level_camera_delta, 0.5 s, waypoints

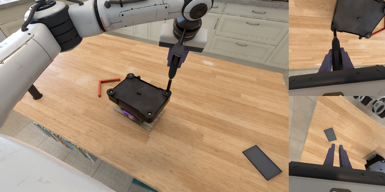R 403 293 104, 2 97 25, -100 0 8, 16. L 117 307 461, 4 90 43, -98 -5 20, 28. Base. Head 25 47. Camera 582, 0 73 68, 100 0 0

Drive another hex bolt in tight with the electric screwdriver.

R500500500 L490502492504500495490 B500500500
